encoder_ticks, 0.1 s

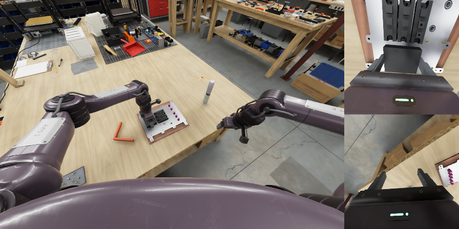R joints 97 74 -115 121 -62 -19 135, 429 -305 155, 26 0 -97, 4 100 1, 88. L joints 72 23 -96 61 -70 -9 -114, 551 155 39, 0 0 -100, -88 -47 0, 90. Torso joints 774. Base. Head 0 55. Camera 129 -2 714, 57 0 -82, 0 -100 0
3149,2889,736,3426,1344,1831,3586,88,2863,2310,953,2747,1252,1949,747,90,774,0,0,2048,2047,2673

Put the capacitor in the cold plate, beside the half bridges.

3149,2889,736,3426,1345,1832,3586,88,2863,2307,952,2741,1254,1951,744,80,774,0,0,2048,2047,2673
